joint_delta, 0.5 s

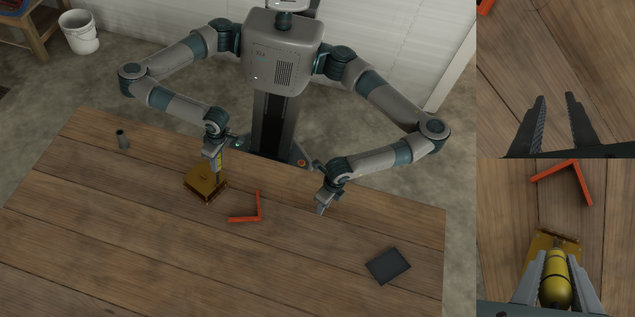R joints 98 29 -91 111 -83 90 2, 541 -88 225, 0 0 -100, 98 -18 0, 31. L joints 93 58 -98 114 90 -85 122, 545 327 149, 0 0 -100, -91 41 0, 30. Torso joints 673. Base. Camera 1307 218 1468, -54 -16 -82, -32 95 2

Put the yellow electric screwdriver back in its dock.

R520616519557526529445469 L500500500501500500500500 B500500500
